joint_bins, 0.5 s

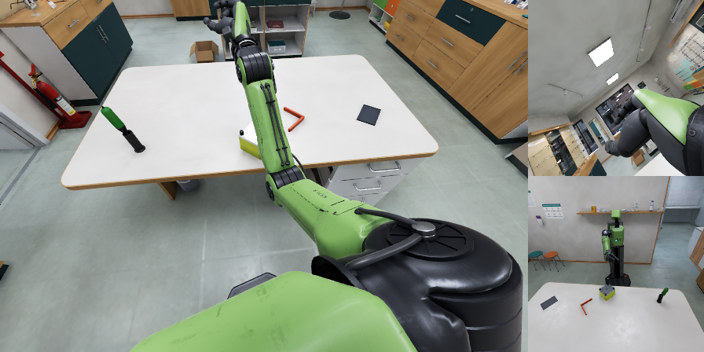R joints 45 1 93 -34 69, 752 -142 1258, 83 55 -3, 51 -75 43, 20, tips 15 22 124, 15 72 125, 6 43 74, -10 40 66. Torso joints 691. Base. Head -22 56. Camera 112 -27 1435, 52 -21 -83, -38 -93 0

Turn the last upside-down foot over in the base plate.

127 131 133 125 128 53 128 128 128 128 128 128 128 128 128 128 128 128 128 120 128 128 128 128
